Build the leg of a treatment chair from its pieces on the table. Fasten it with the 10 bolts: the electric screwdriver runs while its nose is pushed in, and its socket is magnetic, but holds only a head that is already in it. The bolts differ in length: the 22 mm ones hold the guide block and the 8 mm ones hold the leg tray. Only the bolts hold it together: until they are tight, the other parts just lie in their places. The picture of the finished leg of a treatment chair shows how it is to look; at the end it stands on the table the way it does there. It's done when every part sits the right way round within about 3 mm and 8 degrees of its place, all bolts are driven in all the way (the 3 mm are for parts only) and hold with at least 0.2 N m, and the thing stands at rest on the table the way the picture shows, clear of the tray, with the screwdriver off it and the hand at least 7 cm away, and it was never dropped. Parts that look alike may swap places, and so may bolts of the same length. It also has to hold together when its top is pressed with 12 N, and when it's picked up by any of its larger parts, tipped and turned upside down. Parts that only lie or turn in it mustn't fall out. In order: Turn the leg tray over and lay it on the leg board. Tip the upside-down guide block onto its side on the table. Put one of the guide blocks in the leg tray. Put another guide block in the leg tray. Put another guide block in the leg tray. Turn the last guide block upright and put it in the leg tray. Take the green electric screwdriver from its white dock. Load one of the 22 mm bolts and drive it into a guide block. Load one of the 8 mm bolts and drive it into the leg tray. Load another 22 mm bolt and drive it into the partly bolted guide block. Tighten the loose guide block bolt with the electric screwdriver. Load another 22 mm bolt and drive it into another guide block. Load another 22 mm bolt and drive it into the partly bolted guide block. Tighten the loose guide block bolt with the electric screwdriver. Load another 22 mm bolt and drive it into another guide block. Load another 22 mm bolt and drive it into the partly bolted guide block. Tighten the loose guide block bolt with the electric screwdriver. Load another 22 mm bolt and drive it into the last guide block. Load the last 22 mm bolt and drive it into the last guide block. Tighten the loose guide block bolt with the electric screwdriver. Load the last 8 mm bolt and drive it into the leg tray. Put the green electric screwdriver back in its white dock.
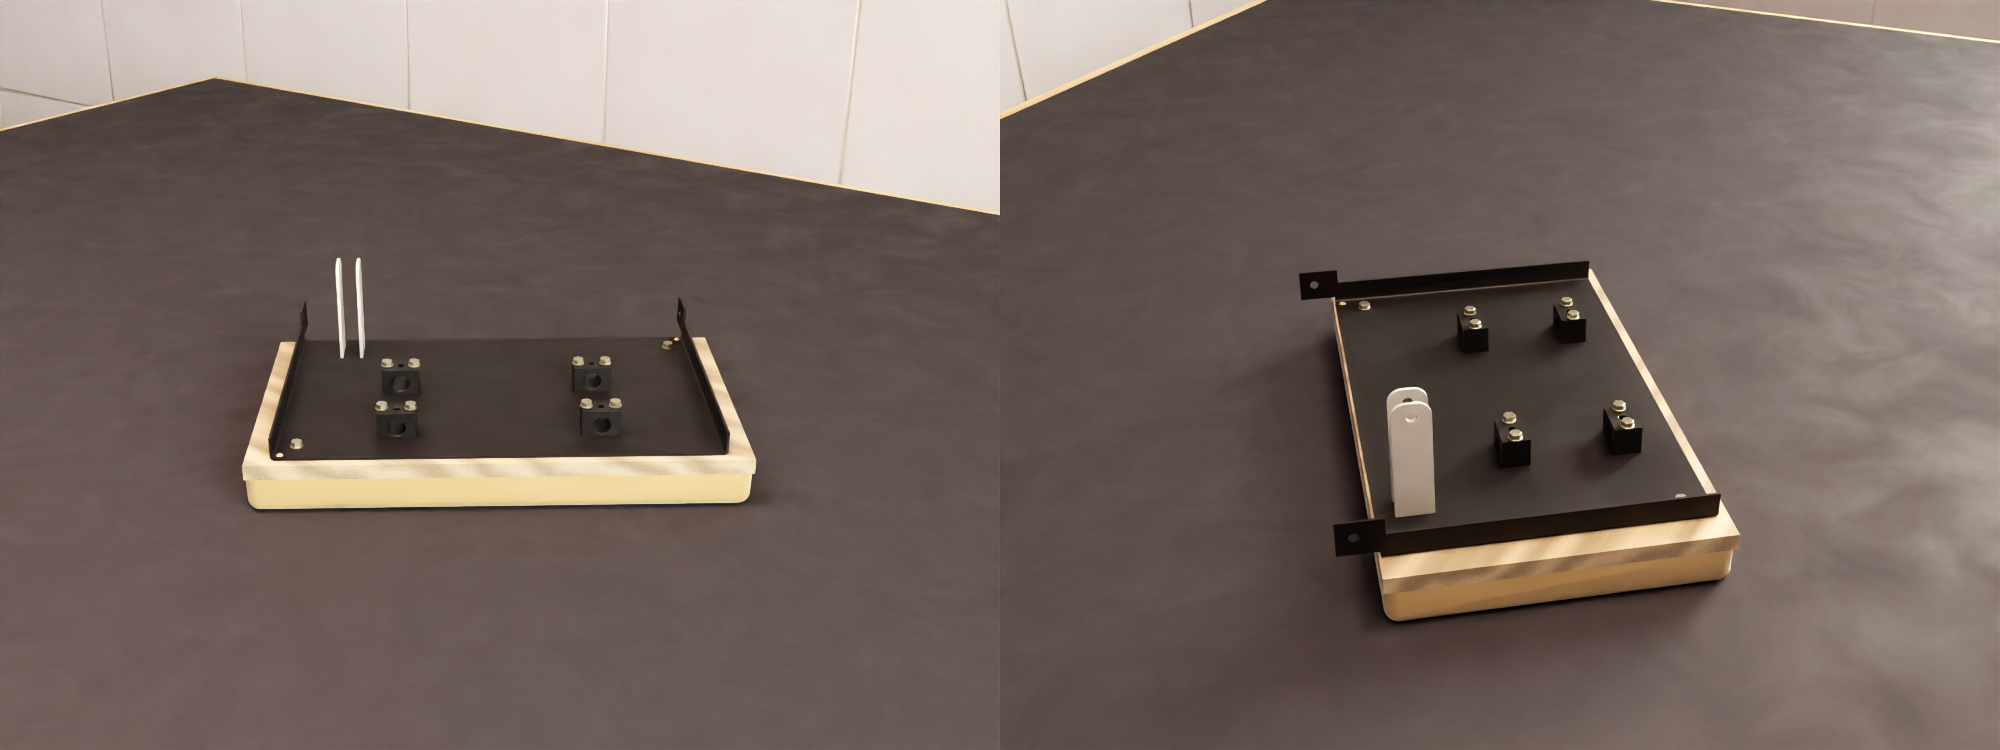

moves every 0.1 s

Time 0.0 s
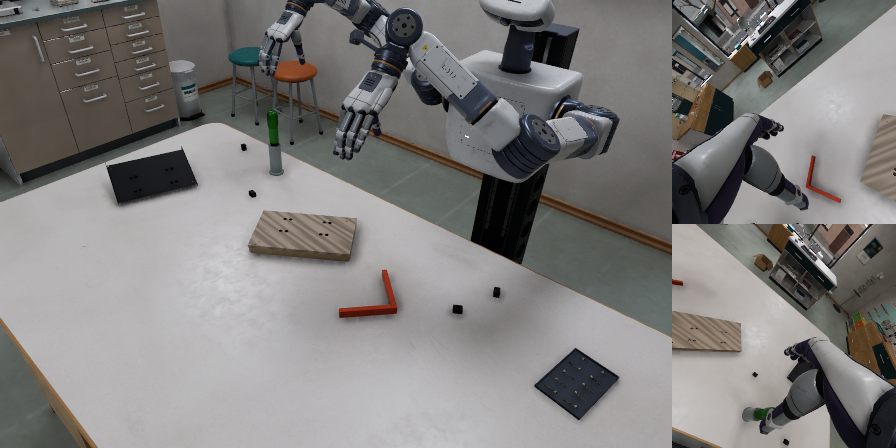C536 R463622597500600500433500426096t515488623i521606624m504606625r487607622l472604602e524609674 L509620483500600500567500574096t515512623i521394624m504394625r487393622l472396602e588617471

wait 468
Li499500500m500507500r500502500
Li497500500m500533494r500520501l501508504
Li495500500m501556473r501552487l503537506
Li495500500m502552456r502563458l507561486
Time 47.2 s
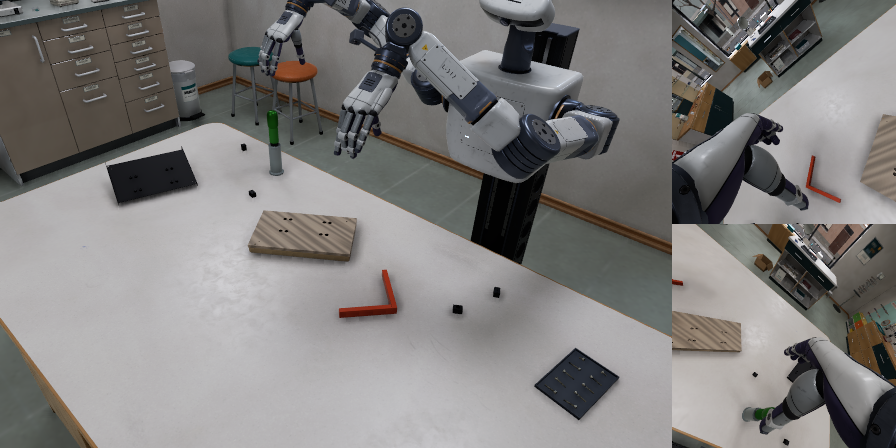C536 R463622597500600500433500426096t515488623i521606624m504606625r487607622l472604602e524609674 L509620483500600500567500574086t515512623i518395624m504427618r488416622l473407607e588617471

Lm502529460r502544447l507555457
Lm501509477r502516459l505528452
Lm500503492r501502485l501504471
Lm500500494l500499493
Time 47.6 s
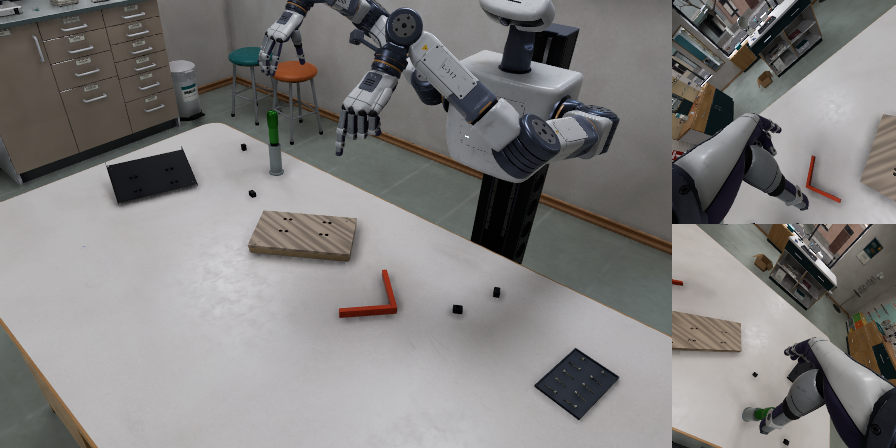C536 R463622597500600500433500426096t515488623i521606624m504606625r487607622l472604602e524609674 L509620483500600500567500574072t515512623i515395624m506457578r490460569l479461562e588617471

Lr500500498l500500498
Ri499500500m500495500r500499500 Lr500499497l500500498
Ri497500500m500471496r500482501l500495503 Lr500499497l500500498
Ri495500500m501446477r501452490l503467506
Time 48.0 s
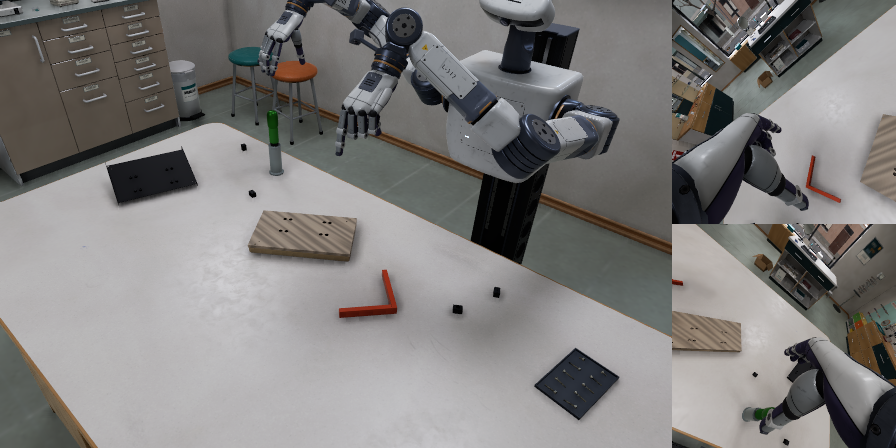C536 R463622597500600500433500426096t515488623i521606624m504603625r487606622l472604602e524609674 L509620483500600500567500574072t515512623i515395624m506456574r490460567l479461560e588617471

Ri495500500m502447460r502437461l507440489
Rm502467455r502455449l507442460
Rm501489470r502481459l502469454
Rm500499488r501497482l501494468
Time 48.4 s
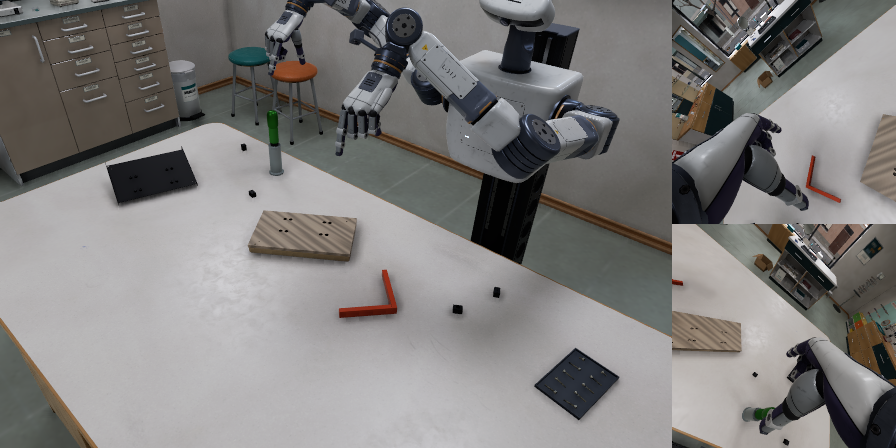C536 R463622597500600500433500426072t515488623i515605624m506544578r490541574l478538572e524609674 L509620483500600500567500574072t515512623i515395624m506456574r490460566l479461560e588617471

Rm500500496r500499496l501500491
Rr500500495l501500496
R500499500 L500499500
R500496500l500500498 L500496500
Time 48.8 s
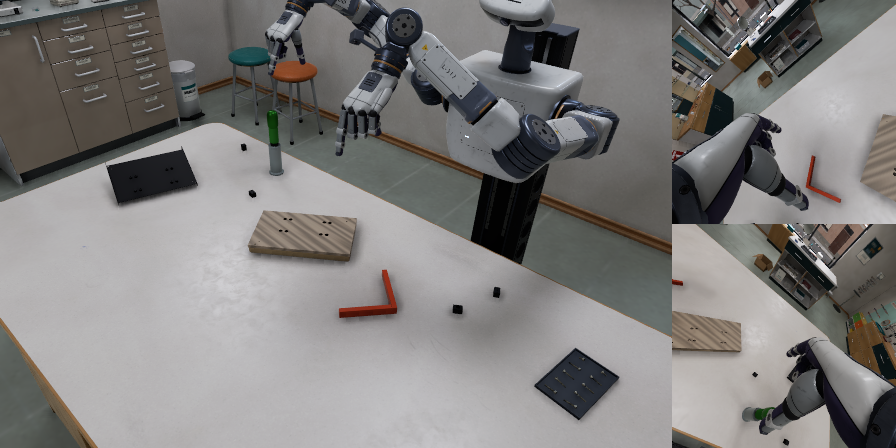C536 R463621597500600500433500426072t515488623i515605624m506544574r490540567l479539560e524609674 L509620483500600500567500574072t515512623i515395624m506456574r490460566l479461560e588617471

R500491500l500500499e500491500 L500491500e500491500
R500486500e500485501 L500486500
R500481500e501479501 L500481500
R500478500e500476500 L501478500e500478499
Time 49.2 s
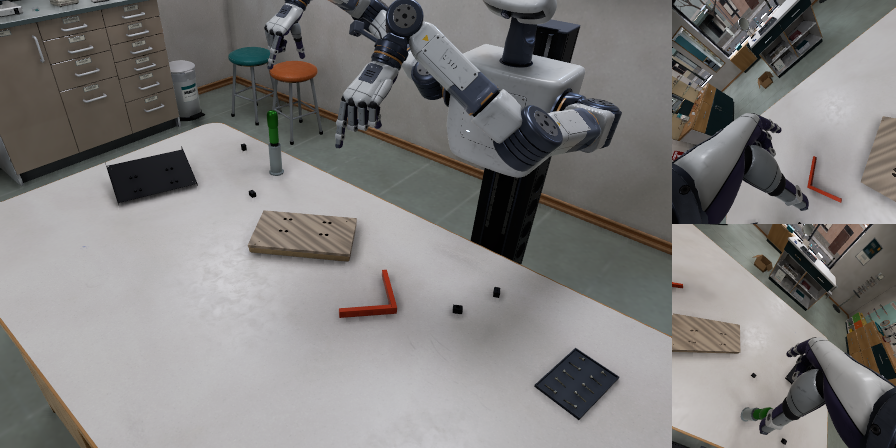C536 R463616597500600500433500426072t515488623i515605624m506544574r490540566l479539559e524604674 L509615483500600500567500574072t515512623i515395624m506456574r490460566l479461560e588612471

R500473500e500472500 L500473500e500473500
R500469500e500468500 L500468500e500468500
R500465500e500465501 L500465500e500465500
R500462500e499461501 L500462500e500462499
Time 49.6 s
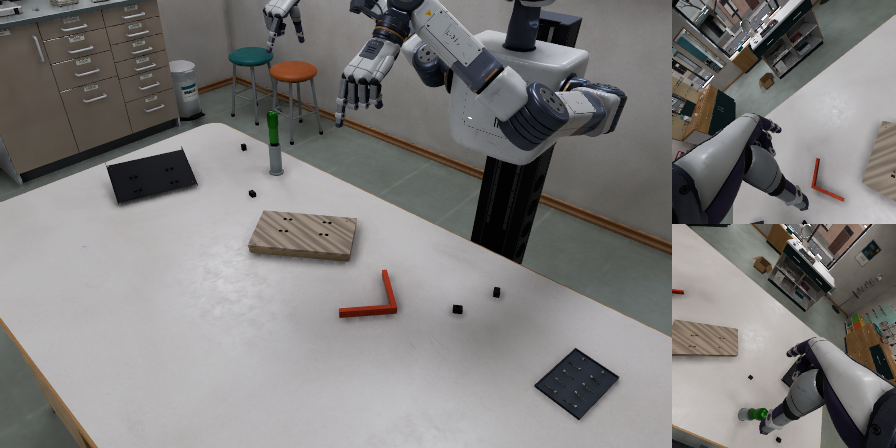C536 R463607597500600500433500426072t515488623i515605624m506544574r490540566l479539559e524593673 L509605483500600500567500574072t515512623i515395624m506456574r490460566l479461560e588600471

R500460500e499459502 L500460500e499460498
R501459500e498457504 L500459500e498459497
R500458500e497456505 L500458501e498458495
R500458500e495455507 L500458500e497457493
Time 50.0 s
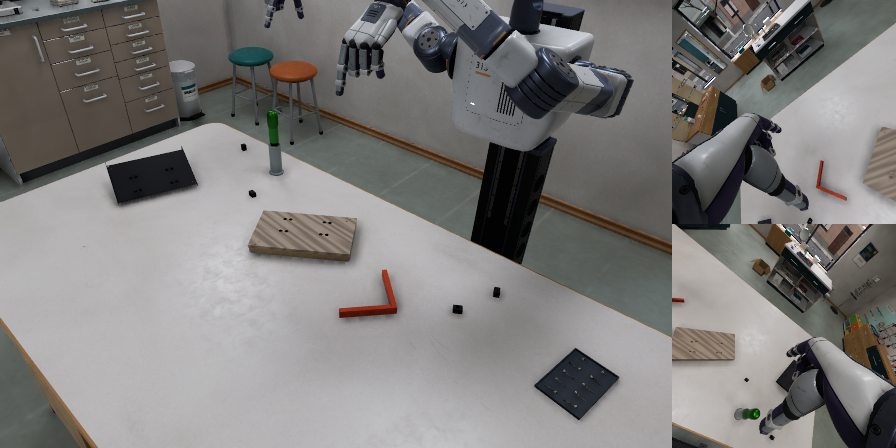C536 R463591597500600500433500426072t515488623i515605624m506544574r490540566l479539559e525578672 L509589483500600500567500574072t515512623i515395624m506456574r490460566l479461560e589585473

R500459500e494454509 L500458500e496457492
R500460500e493454511 L499460500e495458490
R500463500e492455513 L499463501e494461488
R500465500e491457515 L499465501e493463486
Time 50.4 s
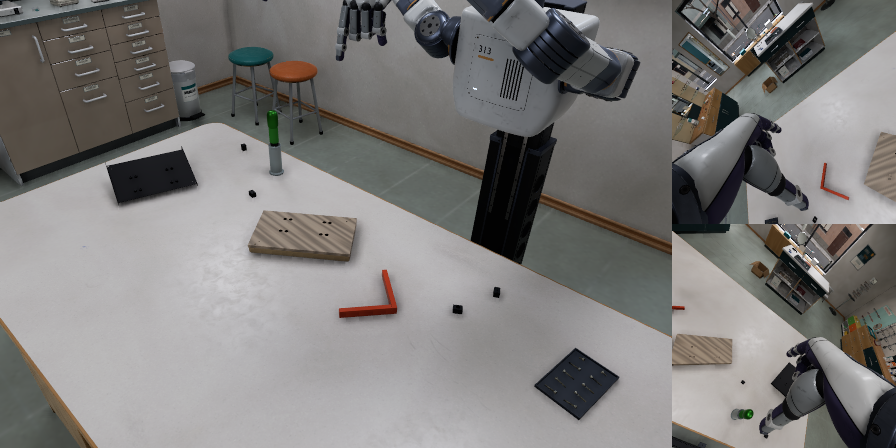C536 R463573597500600500433500426072t515488623i515605624m506544574r490540566l479539559e526563670 L509572483500600500567500574072t515512623i515395624m506456574r490460566l479461560e590569475

R500468500e490458516 L499468500e492465484
R500472500e490462517 L500471500e492469483
R500477500e489465518 L500475500e492473482
R500482500e489470518 L499480500e492478482
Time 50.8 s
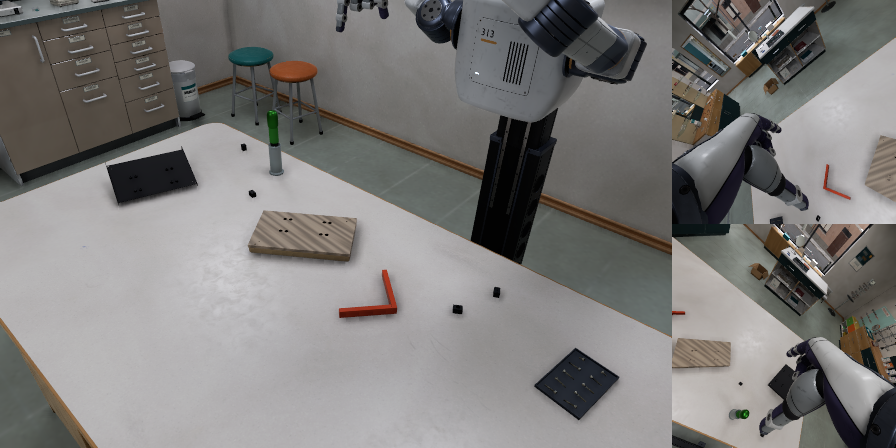C536 R463562597500600500433500426072t515488623i515605624m506544574r490540566l479539559e527552669 L509560483499600500568500574072t515512623i515395624m506456574r490460566l479461560e590558475

R500487500e489476518 L499486500e492483482
R499491500e490481517 L499492500e492488483
Re491487515 Le493494485
Re492492513 Le494497488
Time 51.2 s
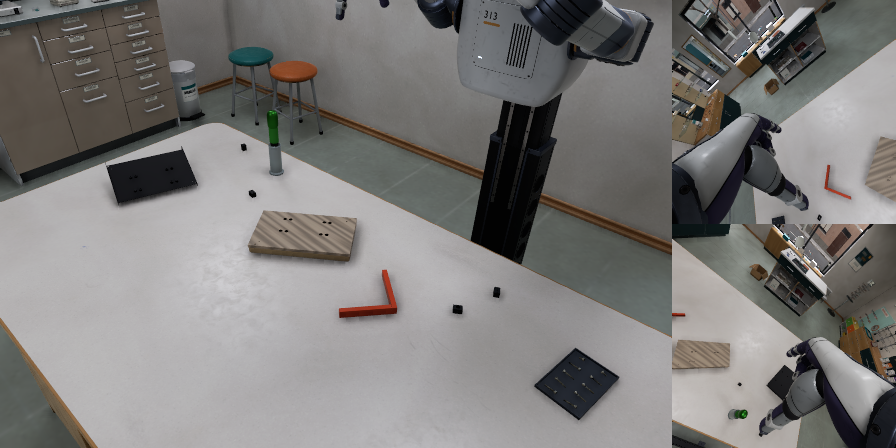C536 R463558597500600500433500426072t515488623i515605624m506544574r490540566l479539559e526547671 L509557483500600500567500574072t515512623i515395624m506456574r490460566l479461560e589554473

Re493495510 Le495499491
hold
hold
hold
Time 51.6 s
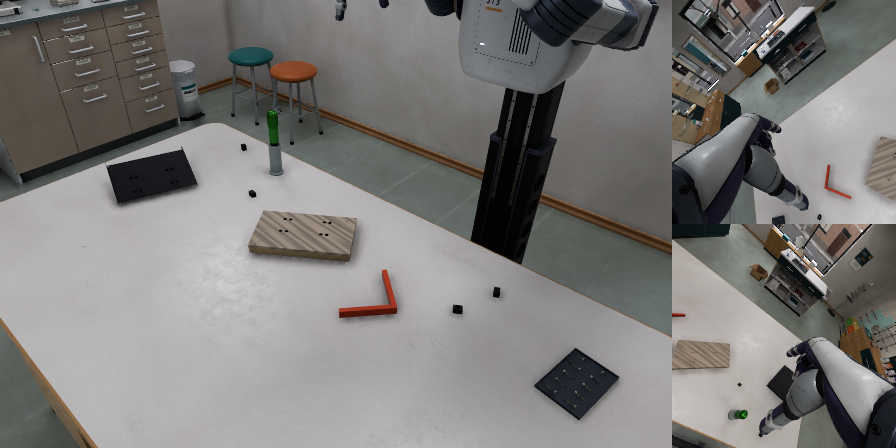C536 R463558597500600500433500426072t515488623i515605624m506544574r490540566l479539559e524546673 L509557483500600500567500574072t515512623i515395624m506456574r490460566l479461560e588554471

L500498500 B500499500
B500495501
B500490502
B500484504
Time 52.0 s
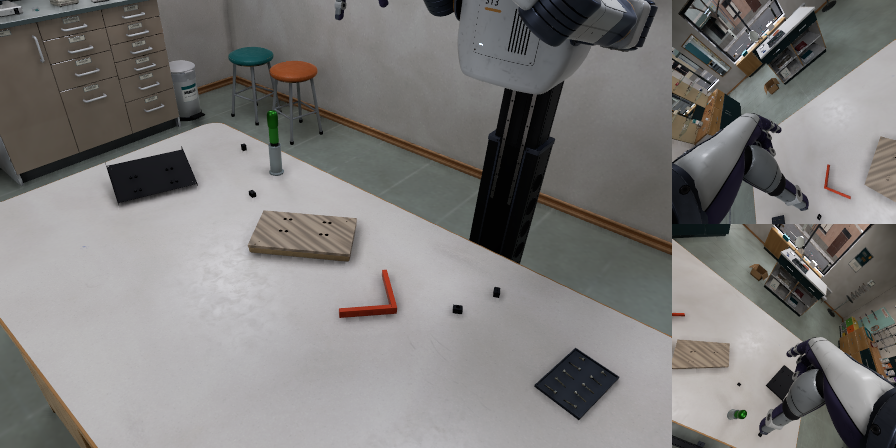C536 R462557598500600500433500426072t515488623i515605624m506544574r490540566l479539559e523546674 L508557484500600500567500574072t515512623i515395624m506456574r490460566l479461560e587554472

B500479505
B500474506
B500469507
B499464509
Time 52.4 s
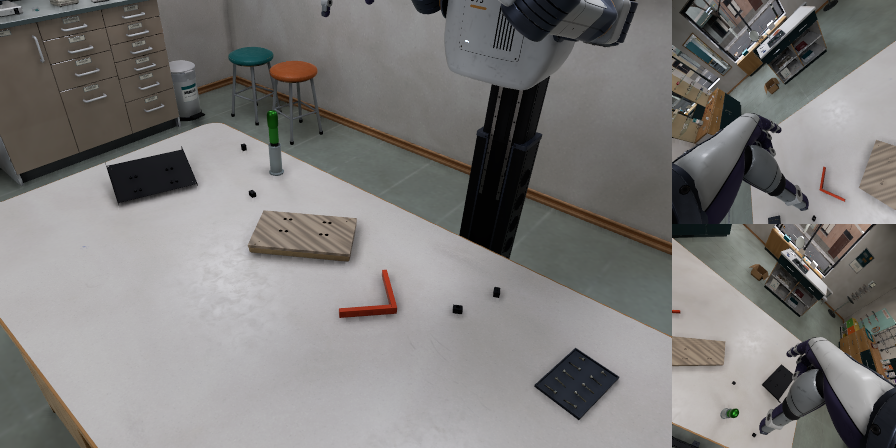C536 R453558602500600500434500425072t515488623i515605624m506544574r490540566l479539559e513546680 L501557489500600500566500575072t515512623i515395624m506456574r490460566l479461560e581554479

B499459510
B499454511
B498450511
B497447512
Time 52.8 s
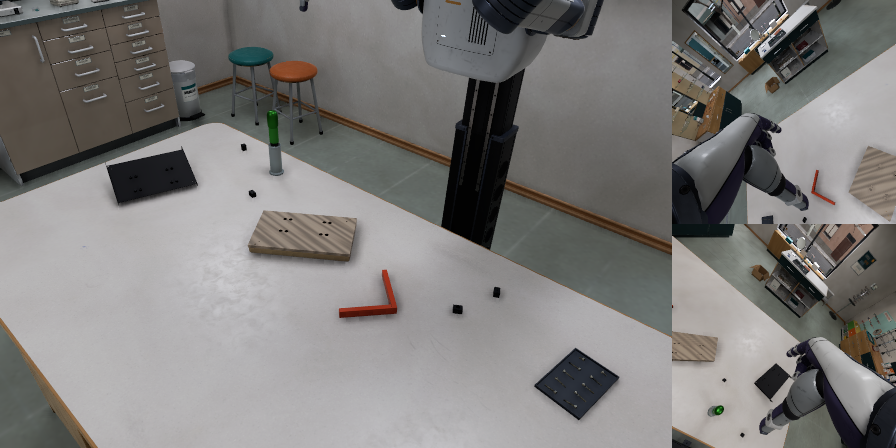C536 R441558609500600500436500423072t515488623i515605624m506544574r490540566l479539559e496546690 L492556497500600500564500577072t515512623i515395624m506456574r490460566l479461560e571554491

B497443513
R500500501 B497439514
B496436515
B494434516
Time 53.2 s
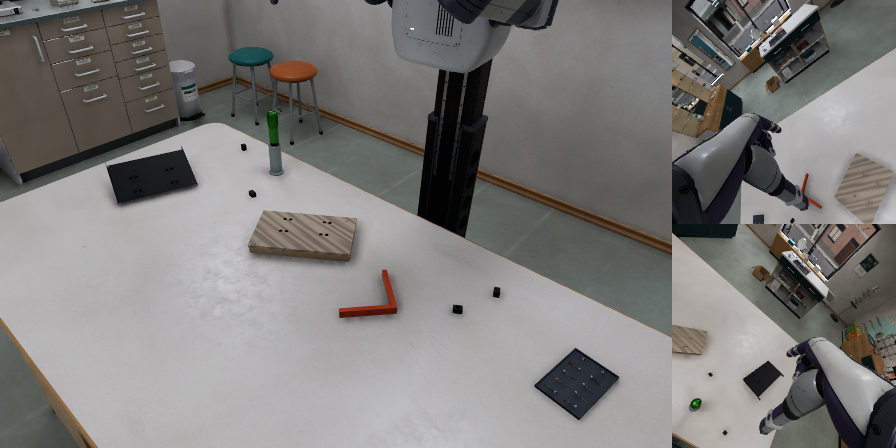C536 R420558622500600500440500420072t515488623i515605624m506544574r490540566l479539559e473546703 L476556512500600500560500580072t515512623i515395624m506456574r490460566l479461560e556554508

B493431516
B493429516
B492428517
B490427517
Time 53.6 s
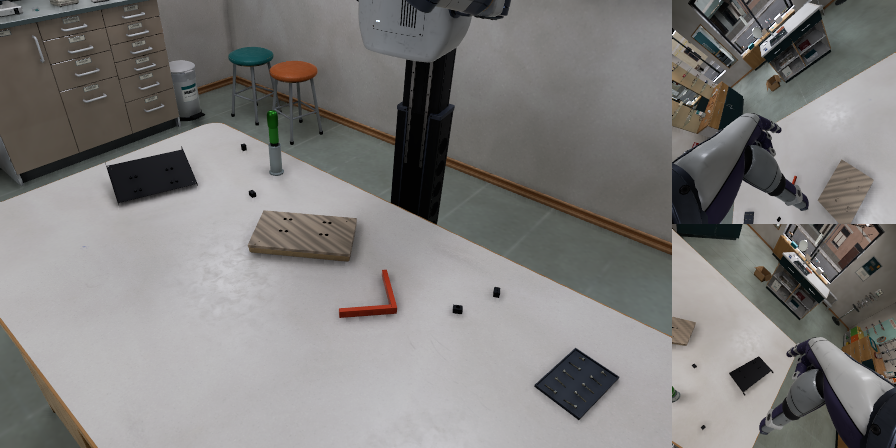C536 R397558635500600500444500417072t515488623i515605624m506544574r490540566l479539559e447546718 L459556528500600500556500583072t515512623i515395624m506456574r490460566l479461560e539554527

B489426517
B488426517
B487426518
B487425518
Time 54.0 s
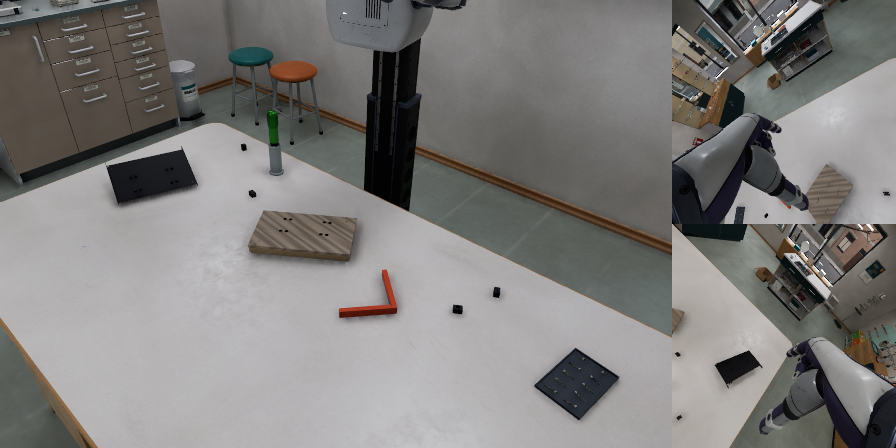C536 R374558648500600500448500414072t515488623i515605624m506544574r490540566l479539559e419546735 L441556545500600500552500586072t515512623i515395624m506456574r490460566l479461560e521554549

B486427517
B484428517
B484430517
B484432516
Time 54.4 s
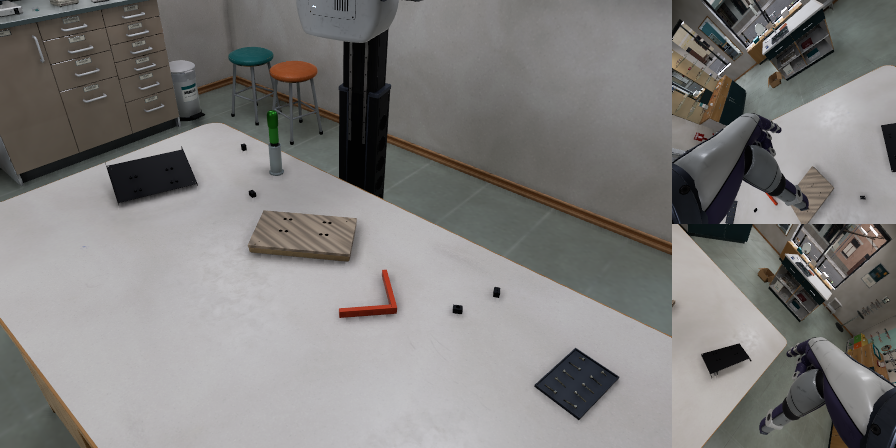C536 R351558662500600500453500412072t515488623i515605624m506544574r490540566l479539559e392546750 L423557562500600500547500588072t515512623i515395624m506456574r490460566l479461560e504554570

B484435515
B484438515
B483441515
B484444514
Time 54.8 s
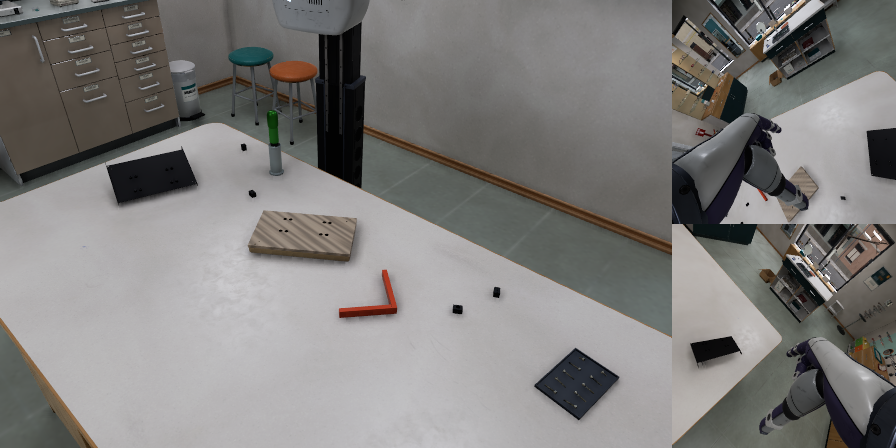C536 R331558674500600500457500410072t515488623i515605624m506544574r490540566l479539559e369546764 L408557577500600500543500590072t515512623i515395624m506456574r490460566l479461560e488553589

B485448512
B484452511
B485456511
B488460510
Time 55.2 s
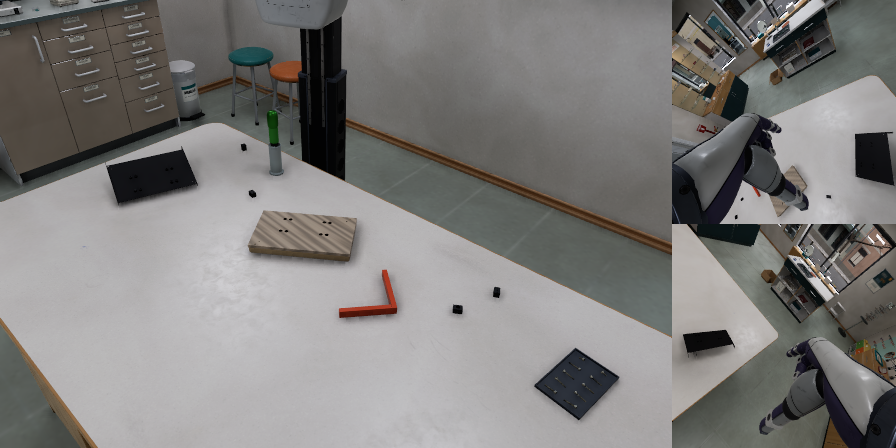C536 R318558683500600500459500409072t515488623i515605624m506544574r490540566l479539559e350546775 L397556589500600500540500591072t515512623i515395624m506456574r490460566l479461560e476553604

B489465509
B489470508
B490475506
B492479505
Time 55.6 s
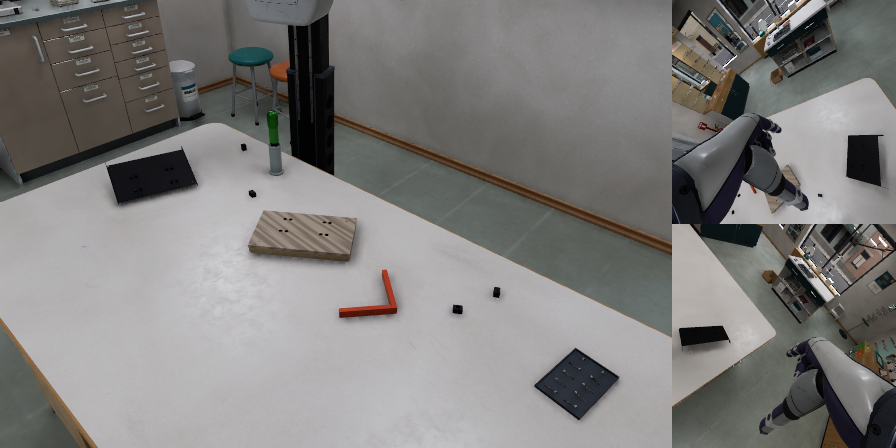C536 R307558689500600500462500407072t515488623i515605624m506544574r490540566l479539559e339546782 L389557598500600500538500593072t515512623i515395624m506456574r490460566l479461560e468553614

B495484504
B497489503
B498494501
hold
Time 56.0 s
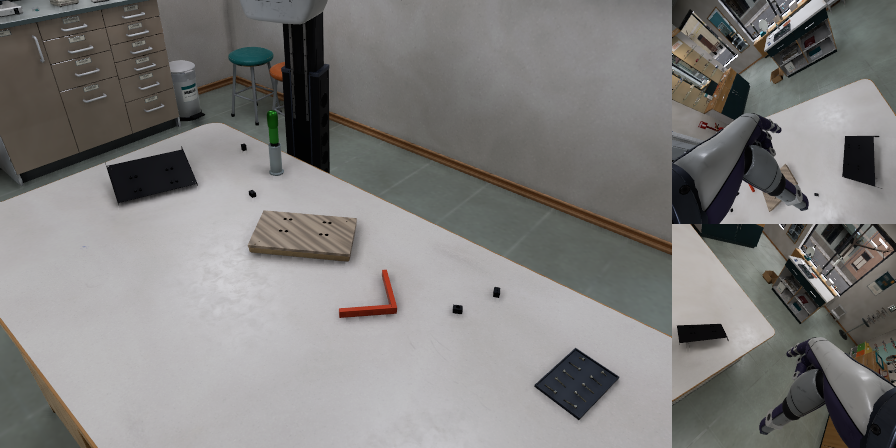C536 R303558692500600500463500407072t515488623i515605624m506544574r490540566l479539559e334546784 L385557601500600500537500593072t515512623i515395624m506456574r490460566l479461560e465553617

hold
hold
hold
hold
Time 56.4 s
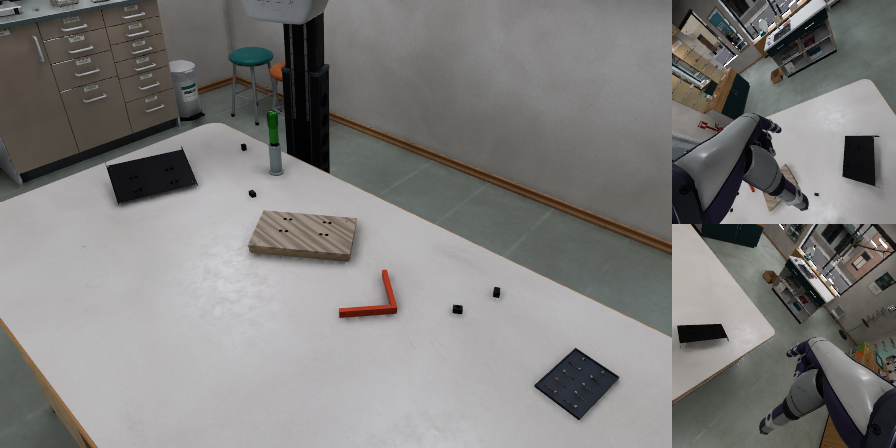C536 R304558691500600500463500407072t515488623i515605624m506544574r490540566l479539559e334546784 L386556601500600500537500593072t515512623i515395624m506456574r490460566l479461560e465553617

hold
hold
hold
hold
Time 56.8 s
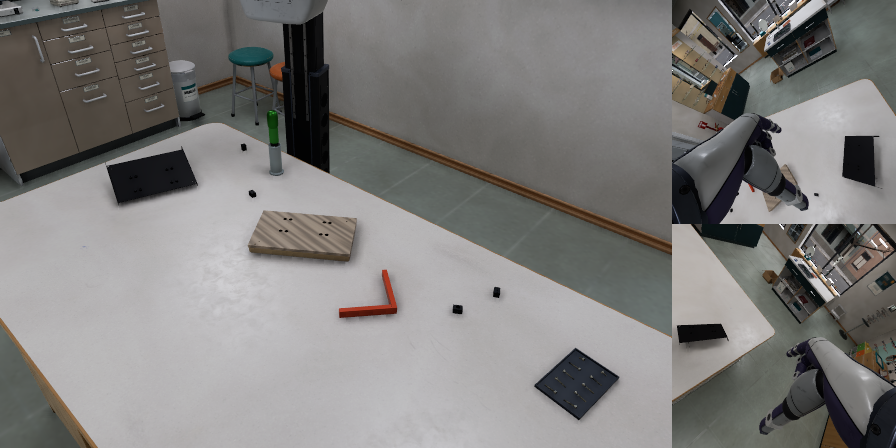C536 R303558691500600500463500407072t515488623i515605624m506544574r490540566l479539559e334546784 L386557601500600500537500593072t515512623i515395624m506456574r490460566l479461560e465553617

hold
hold
hold
hold
hold
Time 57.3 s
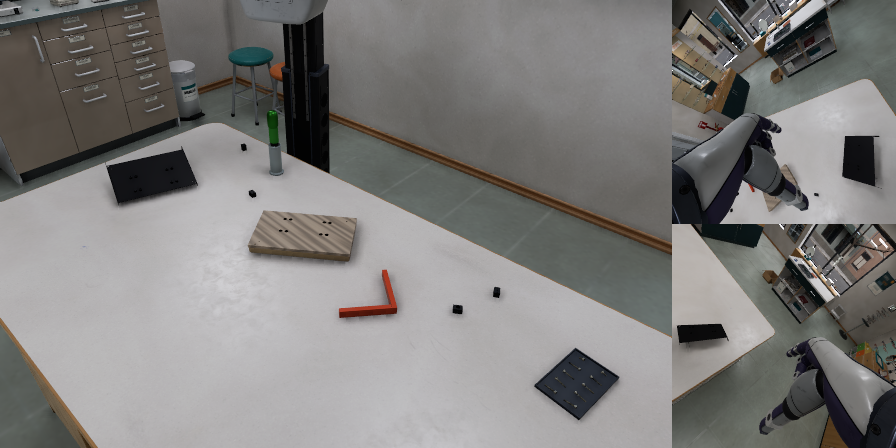C536 R303558692500600500463500407072t515488623i515605624m506544574r490540566l479539559e334546784 L386556601500600500537500593072t515512623i515395624m506456574r490460566l479461560e465553617

hold
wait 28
R501504498500501500500t500510501i500484501 L499504499500501500500t500490501i500516501
R504513495500502500500t500512501i500483498 L496513496500502500500t500488501i500517498e505502497
R507526491500504500500t500513501i500485496 L491526493500504500500t500487501i500515496e510503495
